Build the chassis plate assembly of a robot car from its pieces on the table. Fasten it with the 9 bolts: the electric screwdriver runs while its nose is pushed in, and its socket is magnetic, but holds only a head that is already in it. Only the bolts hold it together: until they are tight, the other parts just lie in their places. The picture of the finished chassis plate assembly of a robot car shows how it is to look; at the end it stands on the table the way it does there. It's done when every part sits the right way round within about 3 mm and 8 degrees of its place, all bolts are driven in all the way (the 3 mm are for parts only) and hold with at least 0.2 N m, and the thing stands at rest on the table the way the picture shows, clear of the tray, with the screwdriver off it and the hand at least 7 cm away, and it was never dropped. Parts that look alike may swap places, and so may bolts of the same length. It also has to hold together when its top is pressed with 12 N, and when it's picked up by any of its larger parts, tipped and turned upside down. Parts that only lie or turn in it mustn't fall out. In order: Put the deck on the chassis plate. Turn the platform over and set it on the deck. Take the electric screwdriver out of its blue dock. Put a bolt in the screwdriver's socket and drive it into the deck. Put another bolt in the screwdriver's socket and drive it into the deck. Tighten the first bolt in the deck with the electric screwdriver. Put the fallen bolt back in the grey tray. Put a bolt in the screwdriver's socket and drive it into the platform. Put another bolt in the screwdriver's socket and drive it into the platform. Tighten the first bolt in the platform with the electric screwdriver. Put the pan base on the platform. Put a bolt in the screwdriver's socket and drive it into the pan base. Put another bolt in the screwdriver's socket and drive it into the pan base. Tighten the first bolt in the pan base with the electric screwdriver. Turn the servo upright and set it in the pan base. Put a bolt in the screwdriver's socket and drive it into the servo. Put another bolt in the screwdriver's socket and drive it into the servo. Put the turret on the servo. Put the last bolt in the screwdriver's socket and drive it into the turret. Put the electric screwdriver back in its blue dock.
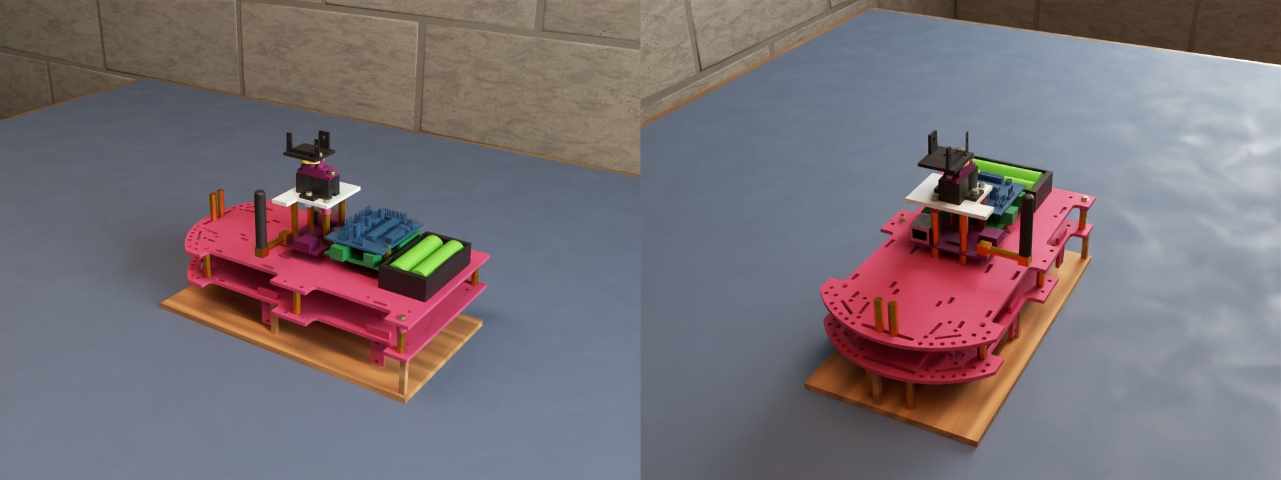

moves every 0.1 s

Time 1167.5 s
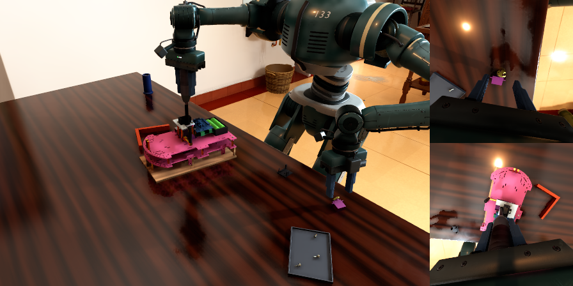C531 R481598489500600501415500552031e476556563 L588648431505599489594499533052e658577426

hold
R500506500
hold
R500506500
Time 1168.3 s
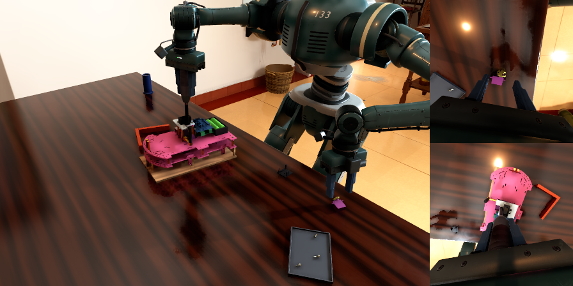C531 R481599489500600501415500552031e476556563 L588648431505599488594499533052e658577426

hold
hold
hold
R500506500
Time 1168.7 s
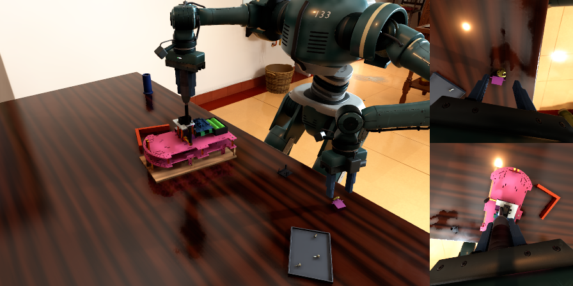C531 R481599489500600501415500552031e476556563 L588648431505599488594499533052e658577426

R500507500
hold
hold
hold
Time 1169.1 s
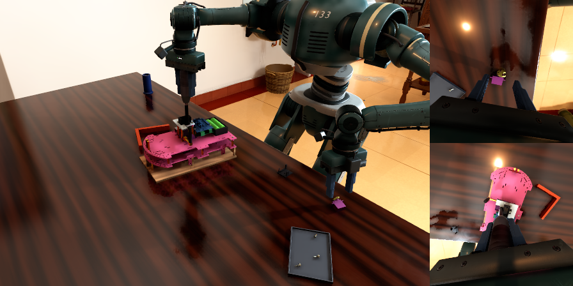C531 R481599489500600501415500552031e476556563 L588648431505599488594499533052e658577426

hold
hold
hold
hold
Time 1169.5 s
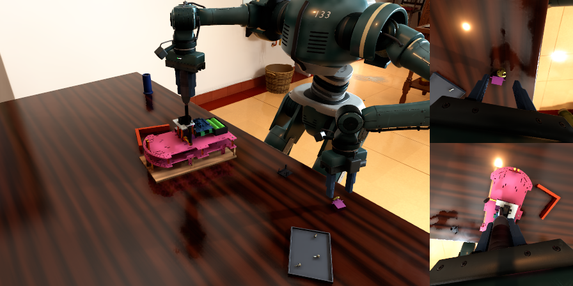C531 R481599489500600501415500552031e476556563 L588648431505599488594499533052e658577426

R500507500
hold
hold
hold
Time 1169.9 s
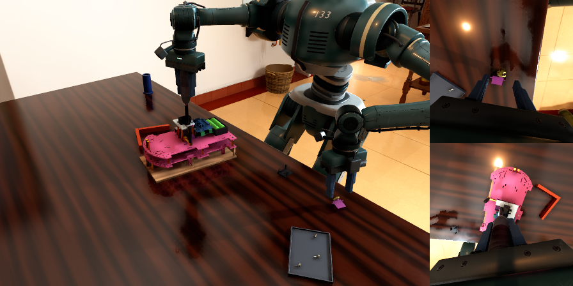C531 R481599489500600501415500552031e476557563 L588648431505599488594499533052e658577426

hold
hold
hold
hold
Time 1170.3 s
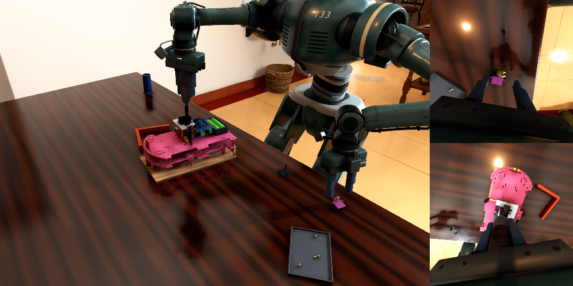C531 R481599489500600501415500552031e476557563 L588648431505599488594499533052e658577426

Re500513499
hold
hold
hold
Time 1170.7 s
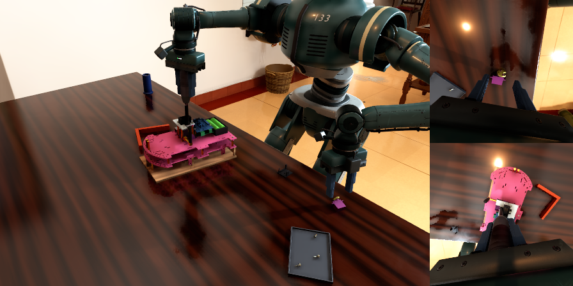C531 R481599489500600501415500552031e477559563 L588648431505599488594499533052e658579426

hold
hold
hold
hold
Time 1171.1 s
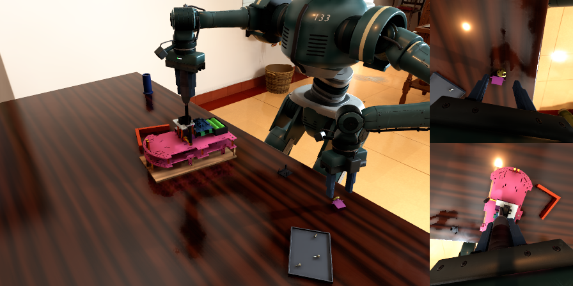C531 R481599489500600501415500552031e477559563 L588648431505599488594499533052e658579426

hold
hold
hold
hold
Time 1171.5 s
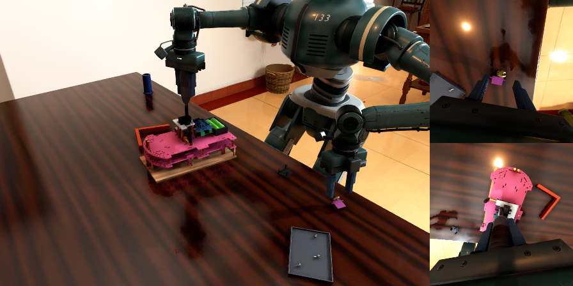C531 R481599489500600501415500552031e477559563 L588648431505599488594499533052e658579426

hold
hold
hold
hold
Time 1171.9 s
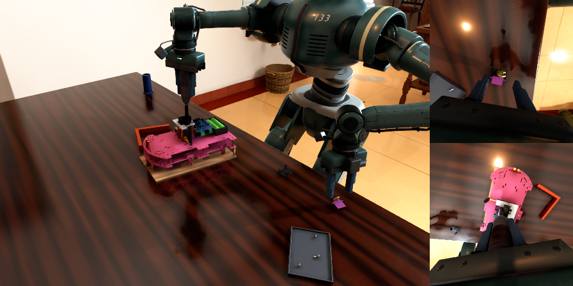C531 R481599489500600501415500552031e477559563 L588648431505599488594499533052e658579426

hold
hold
hold
hold
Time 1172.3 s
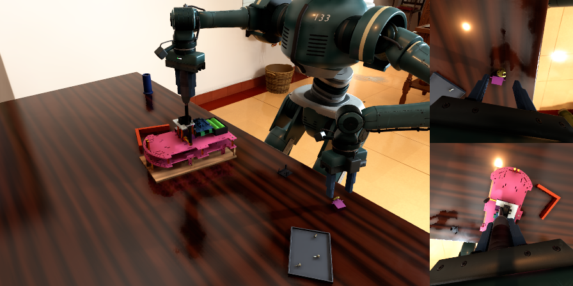C531 R481599489500600501415500552031e477559563 L588648431505599488594499533052e658579426

hold
hold
hold
hold
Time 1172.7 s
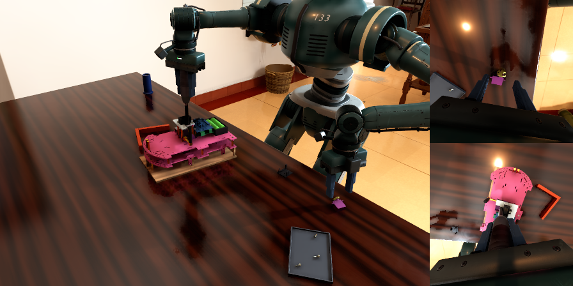C531 R481599489500600501415500552031e477559563 L588648431505599488594499533052e658579426

hold
hold
hold
hold
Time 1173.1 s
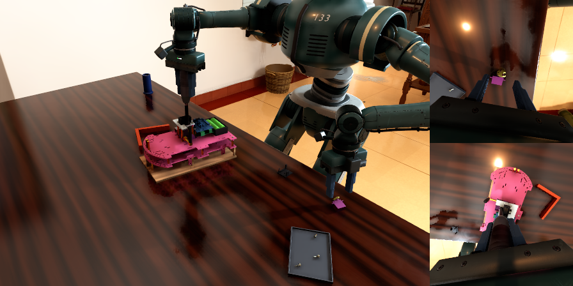C531 R481599489500600501415500552031e477559563 L588648431505599488594499533052e658579426

hold
hold
hold
hold
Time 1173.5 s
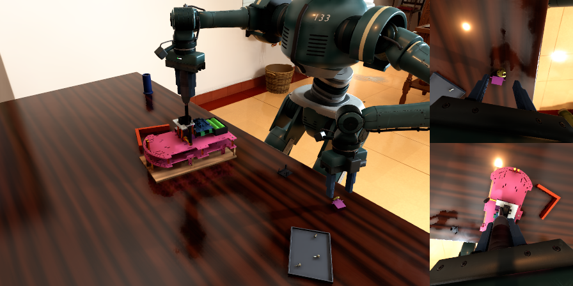C531 R481599489500600501415500552031e476559563 L588648431505599488594499533052e658579426

hold
hold
hold
hold
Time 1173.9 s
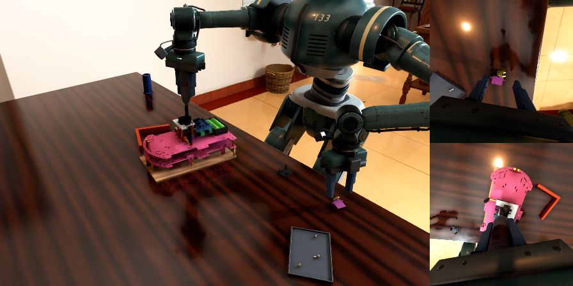C531 R481599489500600501415500552031e476559563 L588648431505599488594499533052e658579426

hold
hold
hold
hold
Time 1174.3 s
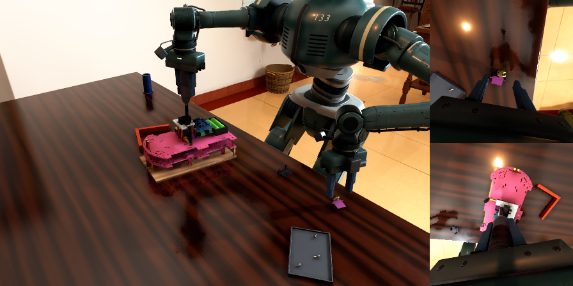C531 R481599489500600501415500552031e476559563 L588648431505599488594499533052e658579426

hold
R500505500
R500500500
R500494500
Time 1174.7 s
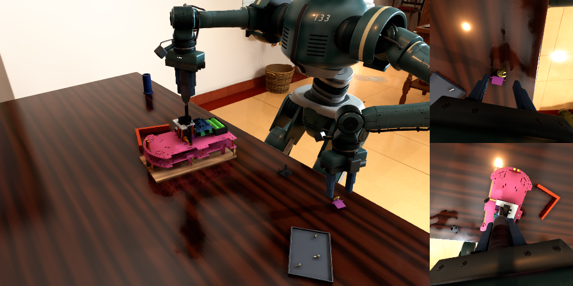C531 R481598489500600501415500552031e477559563 L588648431505599489594499533052e658579426

R500487500
R498480503e500485502
R494482510e498482510
R490491517 Le500501500
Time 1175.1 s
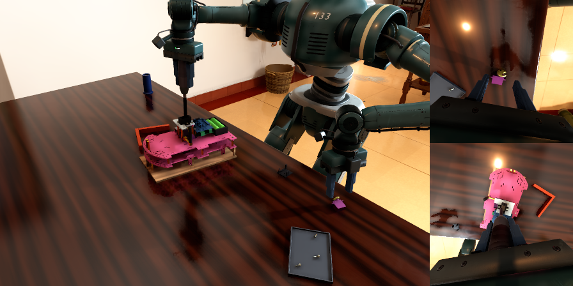C531 R479592491500600501415500552031e476554564 L588648431505599488594499533052e658578426

R491498516e497497516
R494500511
R497499505
hold
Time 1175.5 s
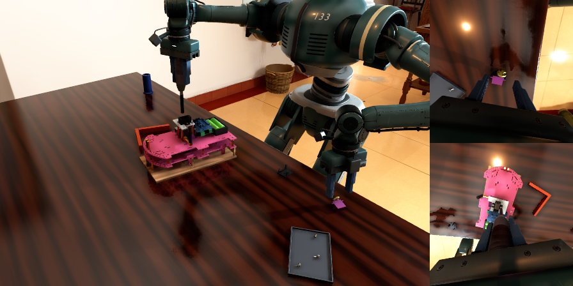C531 R477592495500600501415500552031e475553569 L588648431505599488594499533052e658578426

R500500500
hold
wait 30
R500500500
R501502500
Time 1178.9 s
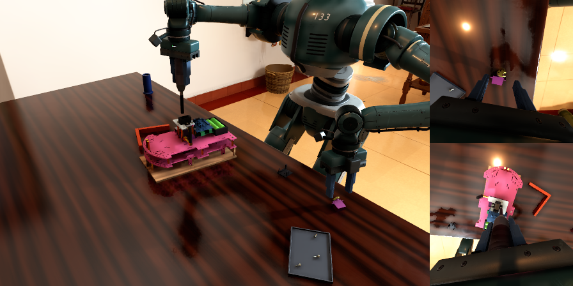C531 R477592495500600501415500552031e475553569 L588648431505599489594499533052e658578426

R501504500
R500505500
R500505500
R500504500
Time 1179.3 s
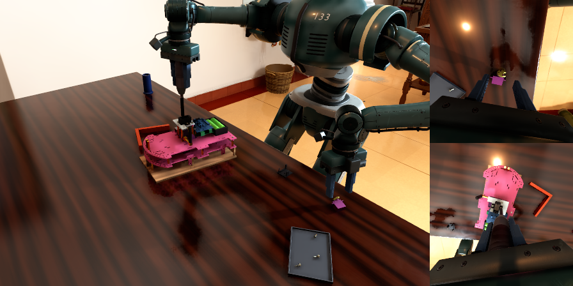C531 R477595495500600501415500552031e475554570 L588648431505599489594499533052e658578426

R500504500
R500504500
R501503500
R501502500
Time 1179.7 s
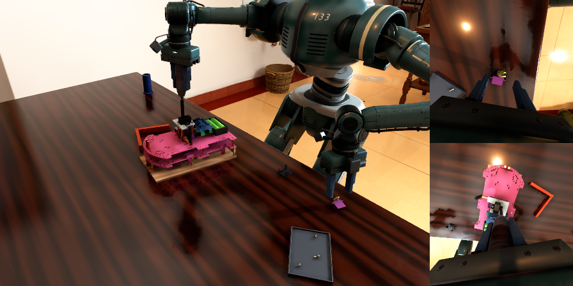C531 R477597495500600501415500552031e475555570 L588648431505599489594499533052e658578426

R500503500
R500503500
R500499500
hold
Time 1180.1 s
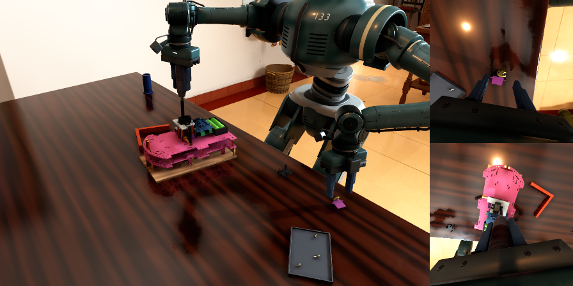C531 R477597495500600501415500552031e475556570 L588648431505599489594499533052e658578426

hold
hold
hold
hold
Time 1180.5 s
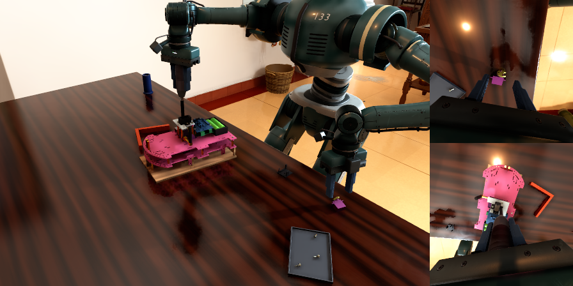C531 R477597495500600501415500552031e475556570 L588648431505599489594499533052e658578426

hold
hold
hold
hold
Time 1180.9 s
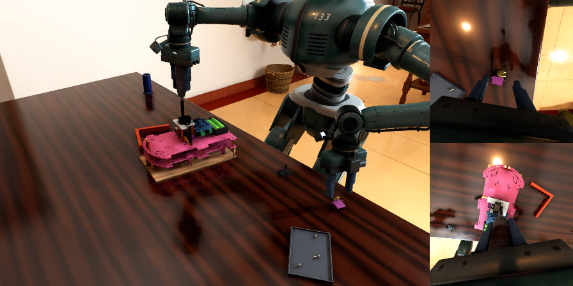C531 R477597495500600501415500552031e475556570 L588648431505599489594499533052e658578426

hold
R500501500
R500504500
R500507500
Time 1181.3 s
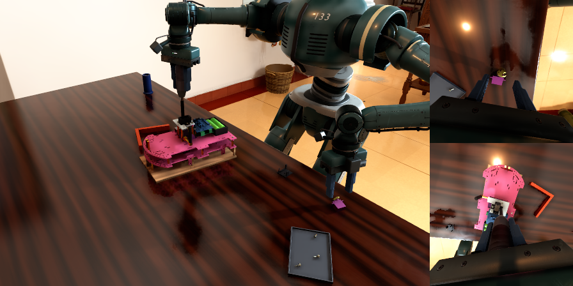C531 R477597495500600501415500552031e475556570 L588648431505599488594499533052e658578426

R500507500
hold
R500505500
R500505500
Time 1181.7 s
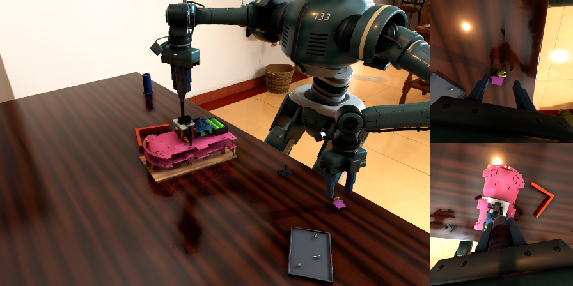C531 R477598495500600501415500552031e475556570 L588648431505599488594499533052e658578426

hold
R500506500
hold
hold
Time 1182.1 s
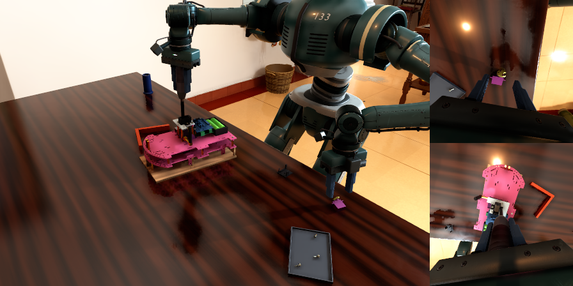C531 R477598495500600501415500552031e475556570 L588648431505599489594499533052e658578426

R500506500
hold
hold
hold
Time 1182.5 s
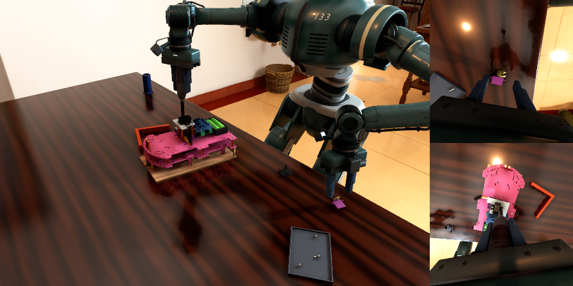C531 R477599495500600501415499552031e475556570 L588648431505599489594499533052e658578426

R500506500
hold
hold
R500506500
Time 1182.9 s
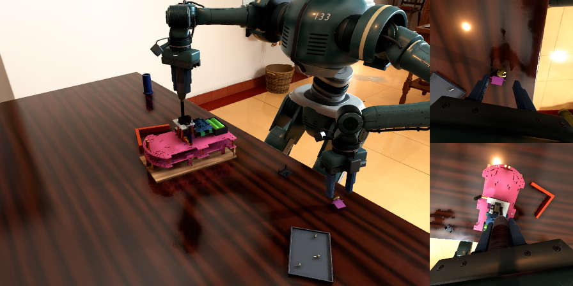C531 R477599495500600501415499552031e475557570 L588648431505599488594499533052e658578426

hold
R500506500
hold
R500506500
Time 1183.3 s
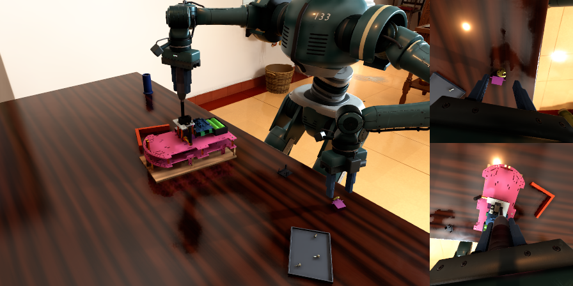C531 R477599495500600501415499552031e475557570 L588648431505599488594499533052e658578426

hold
R500507500
hold
hold
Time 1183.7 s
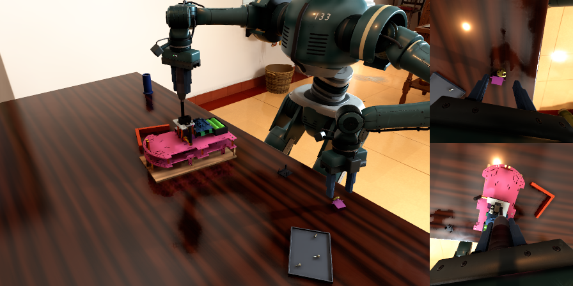C531 R477599495500600501415499552031e475557570 L588648431505599488594499533052e658578426

hold
hold
hold
Re500516499
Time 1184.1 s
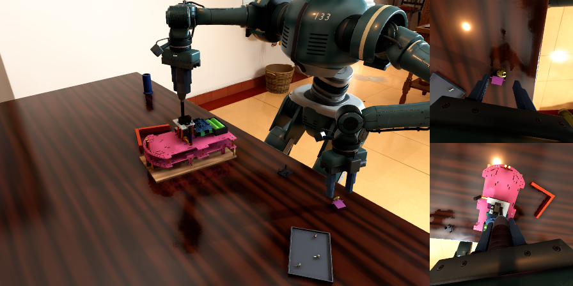C531 R477599495500600501415499552031e475557570 L588648432505599489594499533052e658578426

Le500500500
Re500509500
hold
hold
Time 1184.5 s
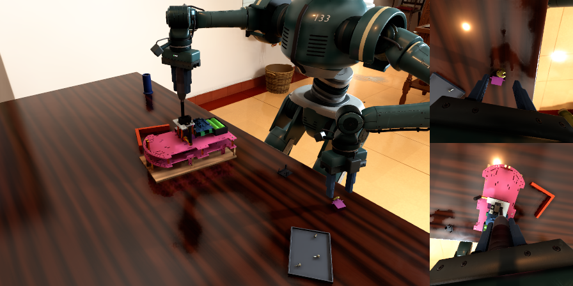C531 R477599495500600501415499552031e475560569 L588648432505599489594499533052e658579426

hold
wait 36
R500505500
R500500501
R500493501
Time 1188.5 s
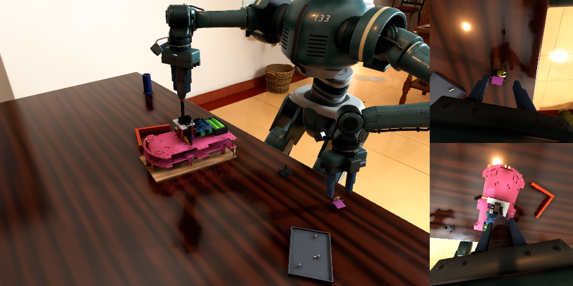C531 R477598495500600501415500552031e475560569 L588648431505599489594499533052e658579426

R499484502e500487501
R496477506e500479505
R489483522
R481495538
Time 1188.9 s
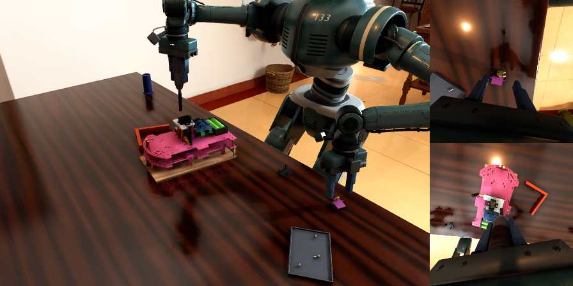C531 R474592501500600501415500552031e475554573 L588648431505599489594499533052e658579426

R476501546
R477505547
R478506546
R478506545
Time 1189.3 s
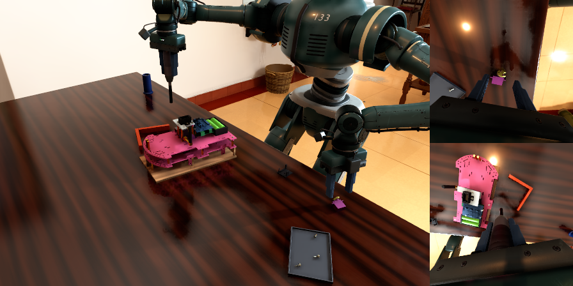C531 R464594522500600501415500552031e475557592 L588648431505599489594499533052e658578426

R477506546
R476506547
R477505546
R480505544
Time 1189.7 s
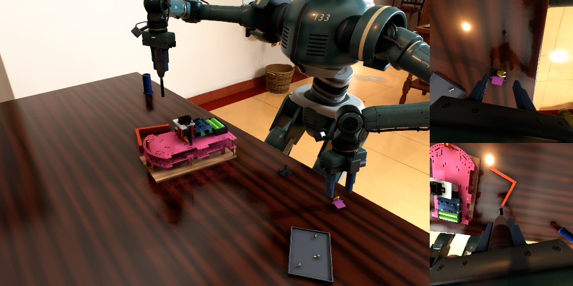C531 R454597542501600501415500552031e479558609 L588648431505599489594499533052e658578426

R482504538
R485503530
R489502521
R493501514
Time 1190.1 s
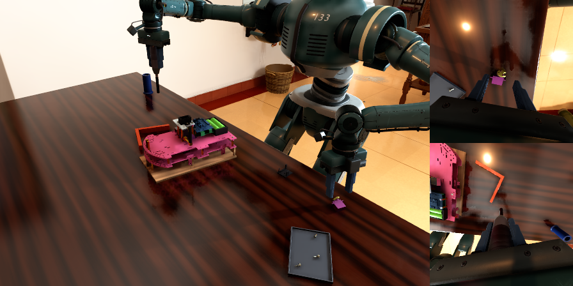C531 R448598553501600501415500552031e483559618 L588648431505599489594499533052e658578426

R497500507
hold
hold
hold
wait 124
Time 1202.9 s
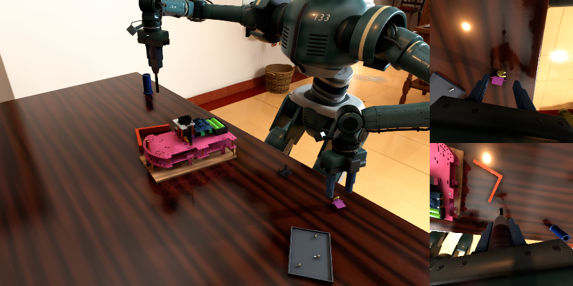C531 R448598554500600501415500552031e483559619 L588648431505599489594499533052e658578426

L499500499494500498500
L498501498486500495500
L497500499483500494500
L497500499485500494500
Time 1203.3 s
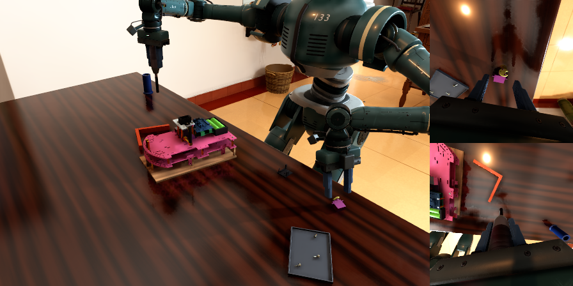C531 R448598554500600501415500552031e483559619 L587648431512595470594499533052e653585426

L497500499490500496500
hold
hold
hold
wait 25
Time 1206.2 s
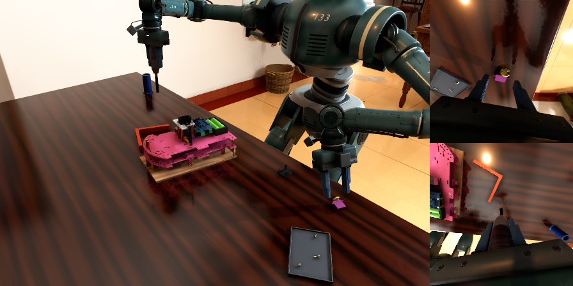C531 R448598554500600501415500552031e483559619 L586648431514593465594499534052e650590426

L501503499
L502510496500499500500
L503516494
L502515494
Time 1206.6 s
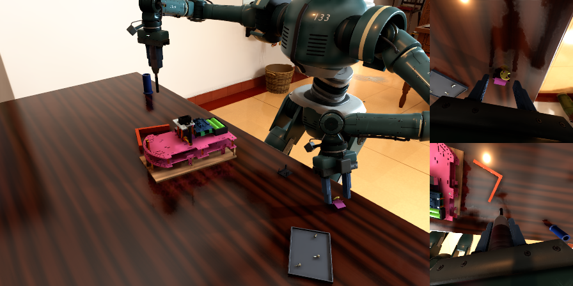C531 R448598554500600501415500552031e483559619 L587653429514593465594498534052e650590426

L501511496
L501505498
hold
hold
L500500500
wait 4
L500501500
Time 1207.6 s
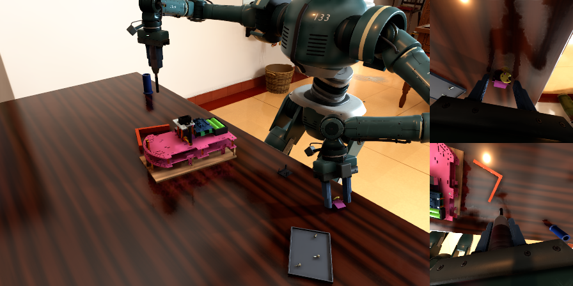C531 R448598554500600501415500552031e483559619 L587655428514593465594499534052e651590427

L500503499
L501504499
L501504499
L501503499
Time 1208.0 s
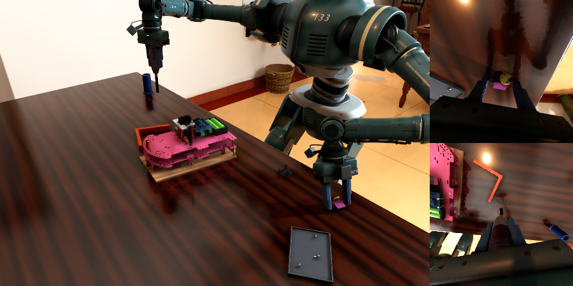C531 R448598554500600501415500552031e483559619 L588657428514593465594498534052e651591427

L500502499
hold
L500500500
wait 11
L500501500500500500460
L500501500500500500460
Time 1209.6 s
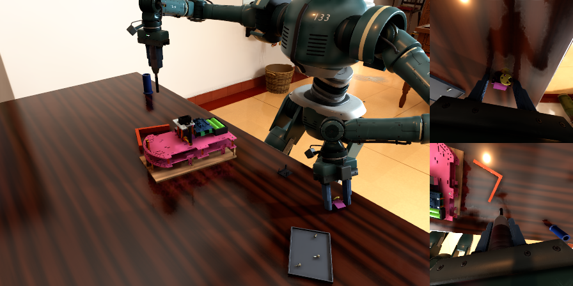C531 R448598554500600501415500552031e483559619 L588657428514593465594499534052e651591427

L500501500500500500460
L501501500500500500460
L501501500500500500490
L501501500500500500490
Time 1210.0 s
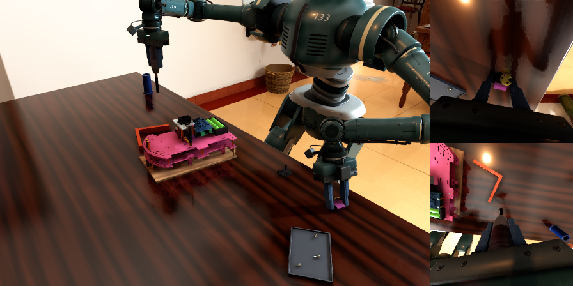C531 R448598554500600501415500552031e483559619 L587657428514593465594499534037e651591427

L501501500500500500490
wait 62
L501499500
L501491500
L499481500502500501500
